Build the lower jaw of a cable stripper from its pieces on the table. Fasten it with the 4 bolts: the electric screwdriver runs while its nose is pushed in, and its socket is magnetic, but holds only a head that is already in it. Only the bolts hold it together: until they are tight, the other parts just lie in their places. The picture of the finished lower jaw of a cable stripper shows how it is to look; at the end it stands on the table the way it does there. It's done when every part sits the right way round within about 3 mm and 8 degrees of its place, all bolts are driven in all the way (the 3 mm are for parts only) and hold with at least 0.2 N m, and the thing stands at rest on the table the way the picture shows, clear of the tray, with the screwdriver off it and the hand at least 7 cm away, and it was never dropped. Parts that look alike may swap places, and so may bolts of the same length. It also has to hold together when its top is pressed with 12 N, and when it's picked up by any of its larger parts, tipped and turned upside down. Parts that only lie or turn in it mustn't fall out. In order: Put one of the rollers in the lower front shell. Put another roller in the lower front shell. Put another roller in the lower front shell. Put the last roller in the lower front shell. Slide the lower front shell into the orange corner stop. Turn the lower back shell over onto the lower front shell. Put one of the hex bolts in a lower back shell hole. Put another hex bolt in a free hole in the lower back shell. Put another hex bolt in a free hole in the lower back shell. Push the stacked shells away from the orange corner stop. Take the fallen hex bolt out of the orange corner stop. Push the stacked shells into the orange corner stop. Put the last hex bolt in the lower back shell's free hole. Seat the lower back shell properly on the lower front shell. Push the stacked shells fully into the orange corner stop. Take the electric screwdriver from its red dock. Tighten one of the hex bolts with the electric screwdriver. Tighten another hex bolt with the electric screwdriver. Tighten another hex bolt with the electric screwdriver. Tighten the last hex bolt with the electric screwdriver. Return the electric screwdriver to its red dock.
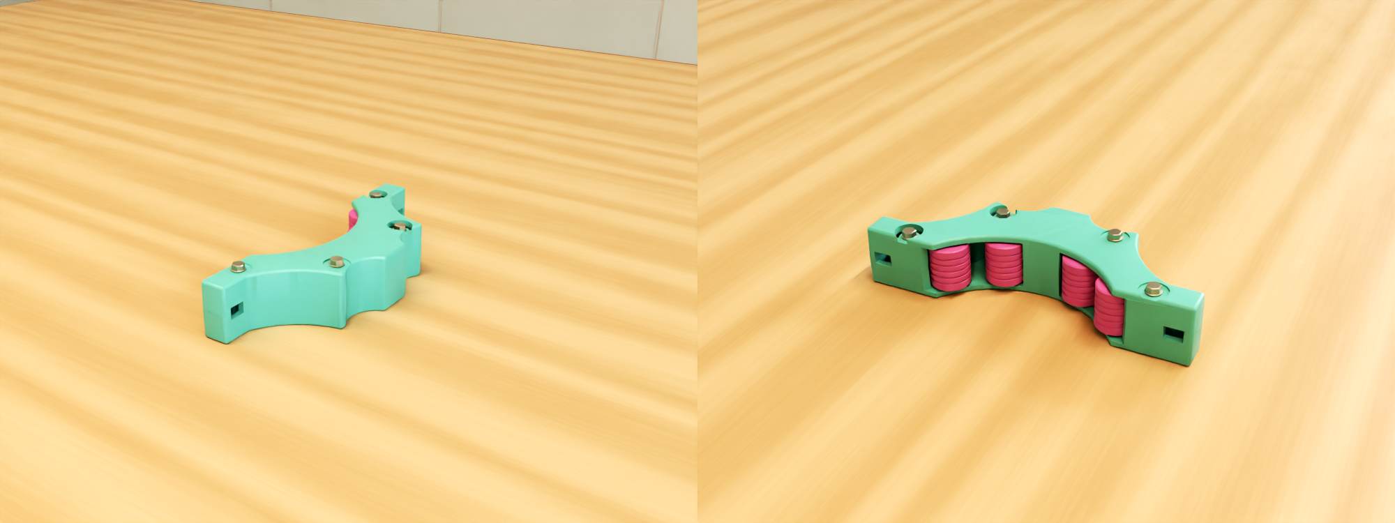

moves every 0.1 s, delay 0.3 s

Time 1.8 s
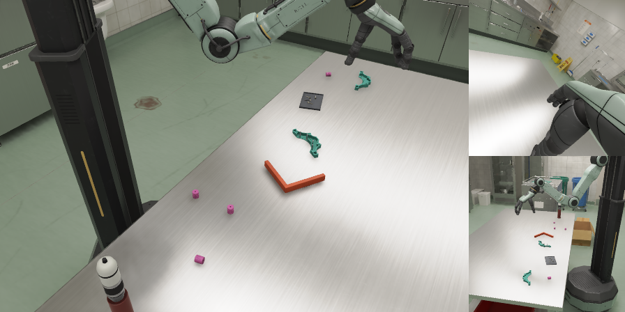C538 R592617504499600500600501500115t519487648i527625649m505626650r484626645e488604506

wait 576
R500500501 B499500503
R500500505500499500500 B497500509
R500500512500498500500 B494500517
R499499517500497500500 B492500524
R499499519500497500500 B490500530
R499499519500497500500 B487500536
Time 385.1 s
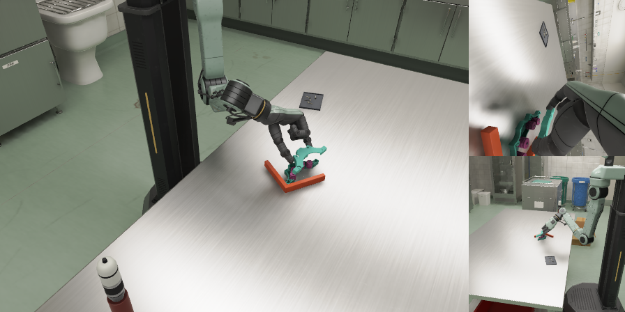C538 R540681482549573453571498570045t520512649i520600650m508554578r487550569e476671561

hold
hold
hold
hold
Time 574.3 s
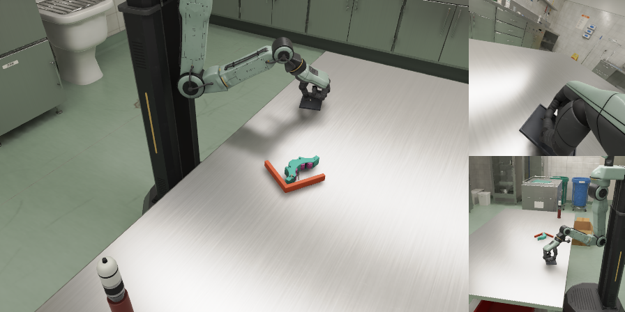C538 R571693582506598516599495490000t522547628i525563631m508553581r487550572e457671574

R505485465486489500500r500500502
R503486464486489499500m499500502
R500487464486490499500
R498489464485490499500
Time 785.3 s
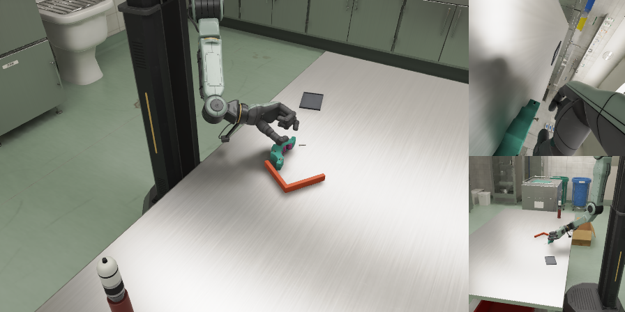C538 R541680505579531448556496583027t522524629i522589630m508553589r487548580e474602573

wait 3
Ri500500501
Rt504509501i501505505
Rt509526501i502520513m499498496r500499498
Rt516550494i509532514m499498494r500498495
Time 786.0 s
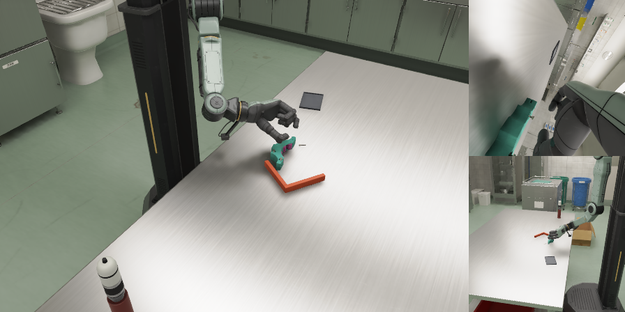C538 R541679505579531448556496583027t522524629i522589630m508553589r487548580e474602573

Rt514552489i511532507m499497491r500498493
Rt509536486i509517502m499497492r500498493
Rt504519489i506505500
Rt502509494i504503499m500499498
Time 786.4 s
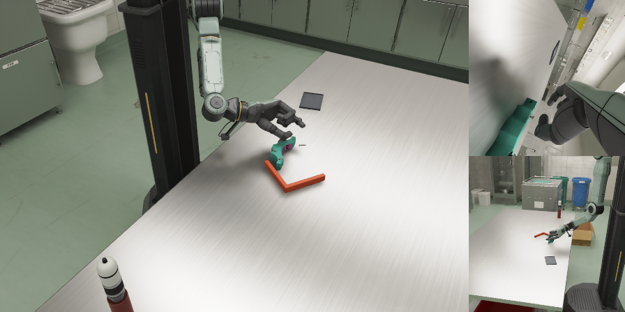C538 R541679505579531448556496583000t537571626i530623646m507550582r487546575e474602573

hold
Rt500502498
Rt500502498
hold
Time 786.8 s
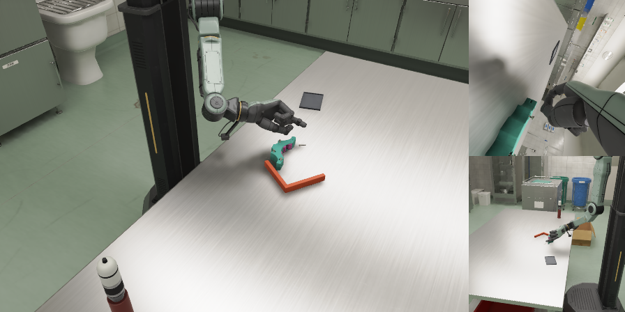C538 R541679505579531448556496583000t542591615i537631645m507548578r487545571e474602573

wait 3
R500499500499500500500
R500498499497499500500
R500496499493498500500
R500494498489497500500
R500494497486496500500
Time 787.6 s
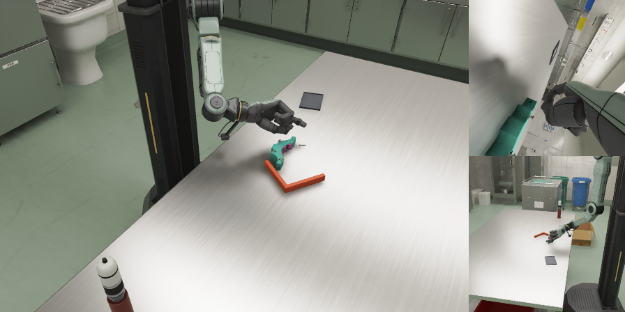C538 R541679504579530447556497583000t542593613i537631645m507548578r487545571e474602573

R501492496484495499500
R501491496483495499500
R500491496483495500500
R500491497483495500500
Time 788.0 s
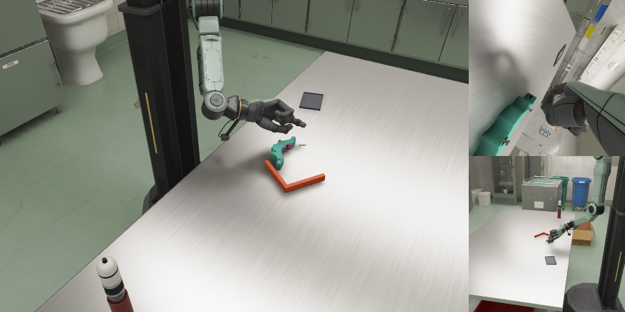C538 R541676503582520447552512585000t542593613i537631645m507548578r487545571e474602574

R500491497482495500500
R501491497482495500500
R501491498483495500500
R500491499483494499500
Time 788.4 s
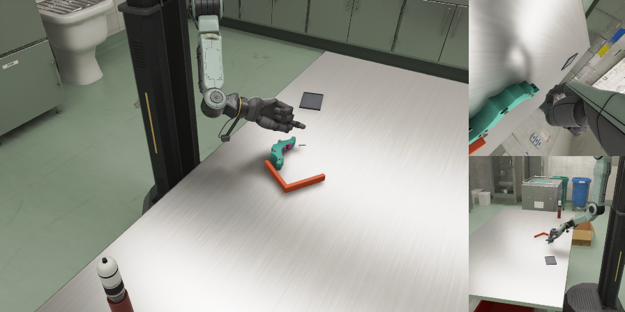C538 R542671502587506450545534583000t542593613i537631645m507548578r487545571e473602576

R500491500483494499500
R500491499483495500500
R500491499484494500500
R500491499484494499500
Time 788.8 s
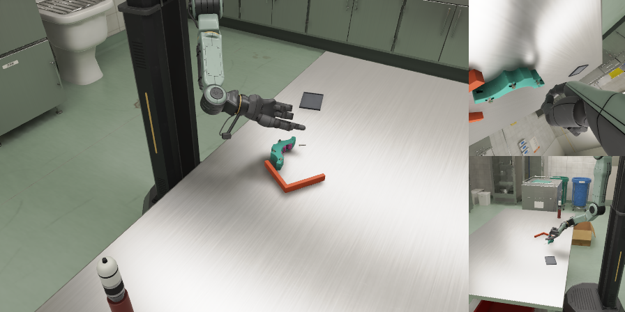C538 R542666501591493458538555574000t542593613i537631645m507548578r487545571e473602577

R500492499483494499500
R500492500483494500500
R501492500483494500500
R501492501483494499500
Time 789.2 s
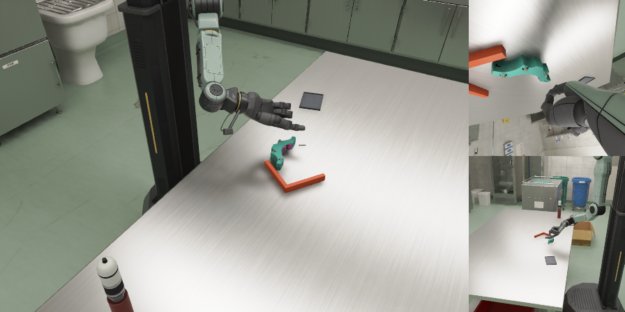C538 R542662501593484468534570563000t542593613i537631645m507548578r487545571e473602577

R500492502483494499500
R500493502483494500500
R500494502484493500500
R500494502484493499500
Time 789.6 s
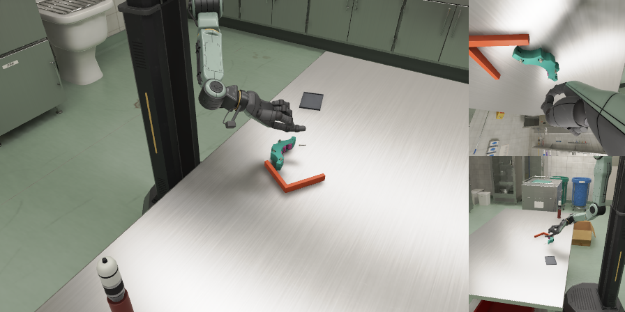C538 R543658502596476484529586542000t542593613i537631645m507548578r487545571e473602578

R499493502483493499500
R499494503483493499500
R499495504484493499500
R499496504484493499500
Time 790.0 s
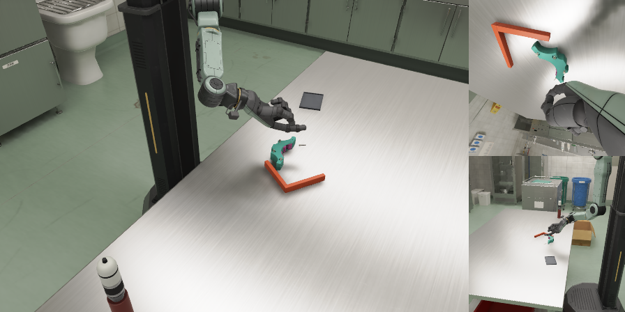C538 R543655504596473501526594522000t542593613i537631645m507548578r487545571e473602578

R499496503483493500500
R499496503483493500500
R499497503484493499500
R498498503484493499500
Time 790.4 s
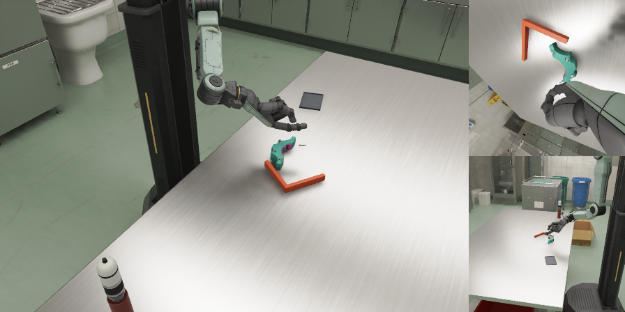C538 R542653506595474519526597500000t542593613i537631645m507548578r487545571e473602579

R498498503484493499500
R498499504484492499500
R498499504484492499500
R497499504484492499500
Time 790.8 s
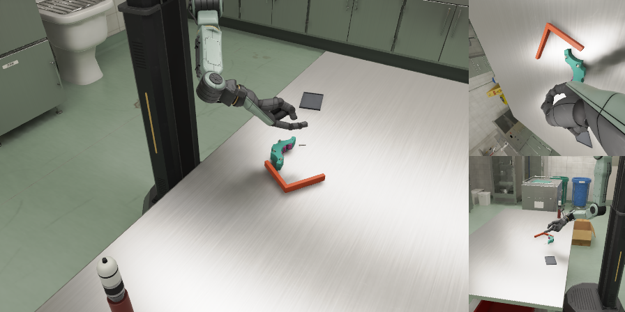C538 R541652508592480535528593478000t542593613i537631645m507548578r487545571e473602579

R497500504484492500500
R497501503484492500500
R497501503484492499500
R497501503484492499500
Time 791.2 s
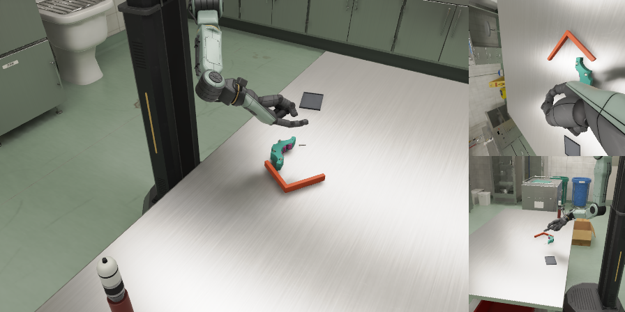C538 R540652511586490550533585460000t542593613i537631645m507548578r487545571e473602578

R497501503484492499500
R496502503484492499500
R496502503484492500500
R496502503484491500500
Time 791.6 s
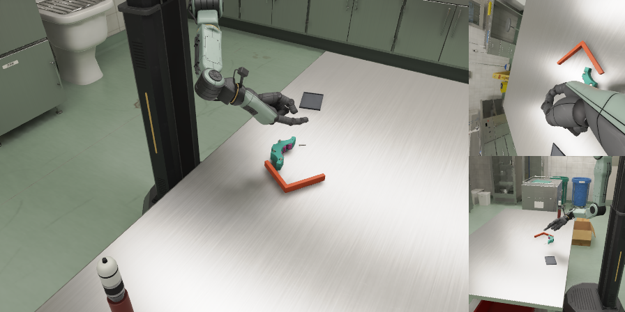C538 R538653513579503561540573444000t542593613i537631645m507548578r487545571e473602578

R496502503485491499500
R496503502485491499500
R496503502484491500500
R496502502484491500500
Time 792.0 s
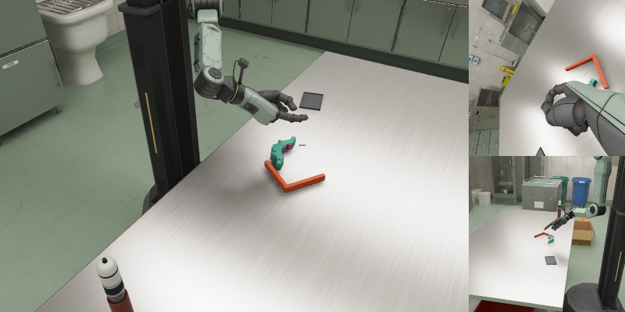C538 R536654514571518568549557434000t542593613i537631645m507548578r487545571e473602578

R496503502485491499500
R495503501485491499500
R494503501485491500500
R494504501485490500500
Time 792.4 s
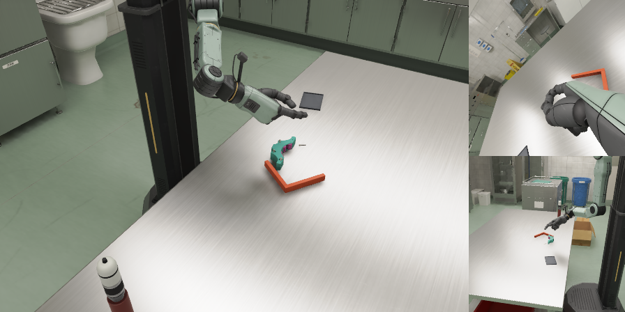C538 R534656515561535571559540430000t542593613i537631645m507548578r487545571e473602578

R495504500485490499500
R495504499485490499500
R494504499485490500500
R494504498485491500500
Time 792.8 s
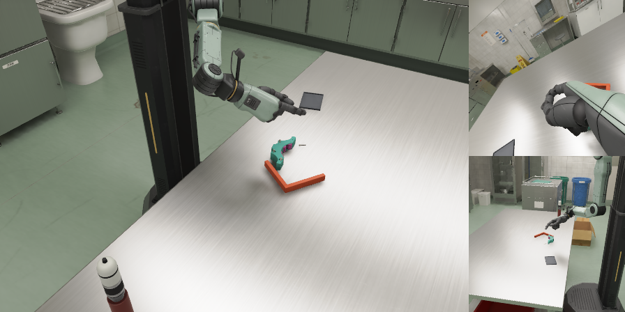C538 R531659516551551569569523432000t542593613i537631645m507548578r487545571e473602578

R495504498485491500500
R495504498485490500500
R495505498485489499500
R495506498485489499500
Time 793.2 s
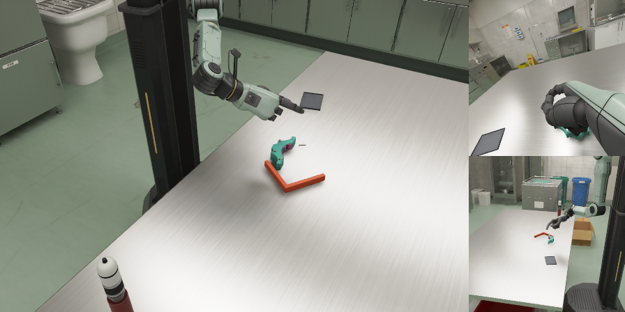C538 R528661515542566562579507439000t542593613i537631645m507548578r487545571e473602578

R495506497486490500500
R495505497486490500500
R494505496485490500500
R494506496485490500500
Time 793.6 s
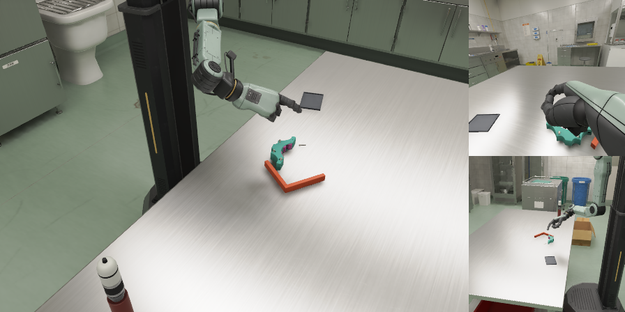C538 R526664514535578553587495451000t542593613i537631645m507548578r487545571e473602578

R494506496486489500500
R494505495486489500500
R494505494486489500500
R494505494486489500500
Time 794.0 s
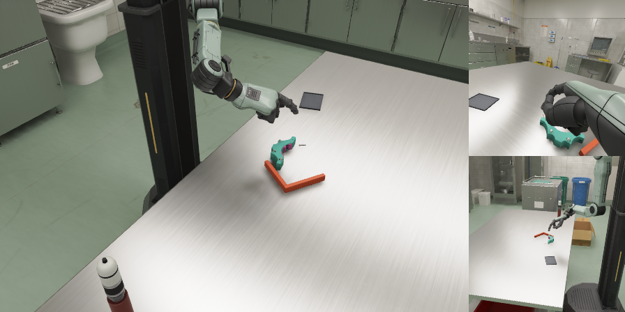C538 R522667511527589537594484470000t542593613i537631645m507548578r487545571e473602577

R494505494486489500500
R494506494486489500500
R494506494486489501500
R495505494486489501500
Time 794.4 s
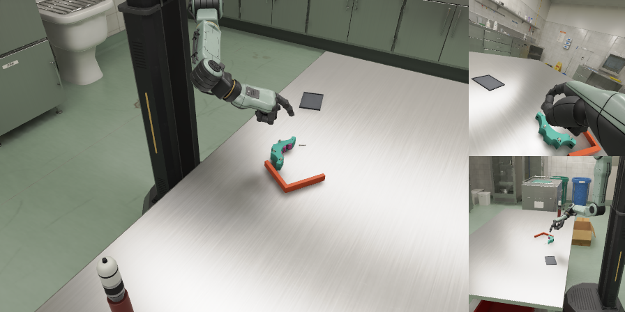C538 R520670508522595521597479491000t542593613i537631645m507548578r487545571e474602577

R495505493486489500500
R495504493486488500500
R495504493486488500500
R496504493487489501500
